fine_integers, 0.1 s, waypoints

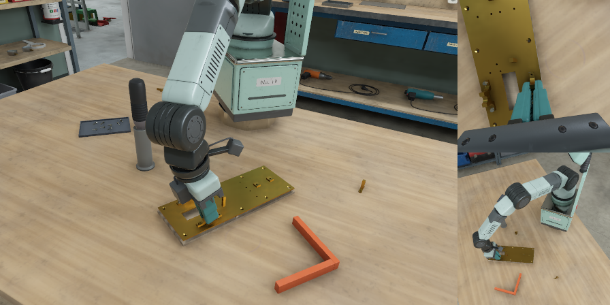R 263 468 40, -27 -8 -96, -30 95 1, 7. Camera 400 960 506, -28 -80 -53, -95 31 4
26272,46835,3970,4381,-28280,515,732

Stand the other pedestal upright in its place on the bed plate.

26271,46835,3570,4384,-28276,516,0
